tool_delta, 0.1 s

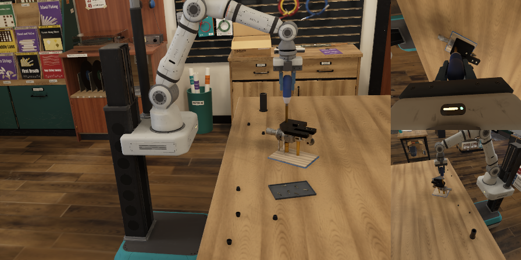R 341 458 1528, 0 100 0, 98 0 -19, 34. Base. Camera 758, -3 38 93, 100 7 0

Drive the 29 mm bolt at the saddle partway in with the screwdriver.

R500500504500500500466
